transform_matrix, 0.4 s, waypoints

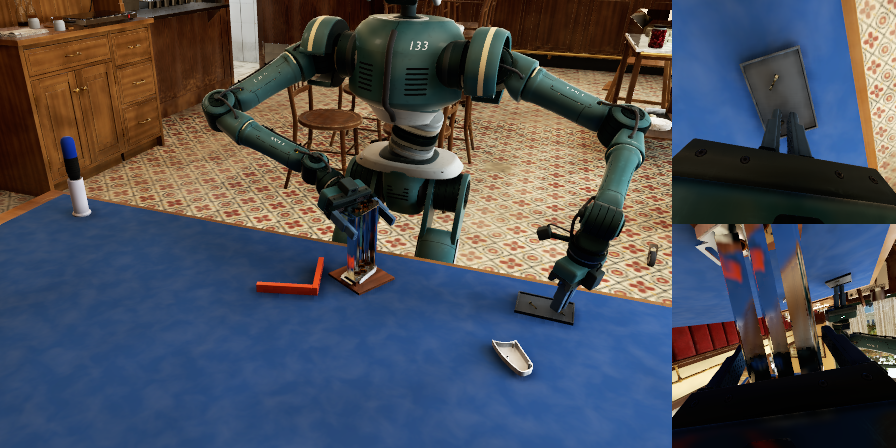R 419 77 137, 40 85 -34, -91 43 -1, 100. L 364 471 25, -10 -18 -98, -89 45 0, 10. Base. Camera 1423 457 670, -81 -37 -44, -42 91 1
right matrix: -0.140 -0.905 0.402 0.419 -0.311 0.425 0.850 0.077 -0.940 -0.006 -0.341 0.137; gripper: 0.100
left matrix: -0.441 -0.892 -0.098 0.364 -0.873 0.452 -0.184 0.471 0.209 0.004 -0.978 0.025; gripper: 0.010
base: 0.000 0.000 0.000

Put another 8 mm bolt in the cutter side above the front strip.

right matrix: -0.140 -0.905 0.401 0.418 -0.312 0.425 0.850 0.077 -0.940 -0.006 -0.342 0.138
left matrix: -0.445 -0.890 -0.099 0.364 -0.870 0.456 -0.185 0.472 0.209 0.004 -0.978 0.016
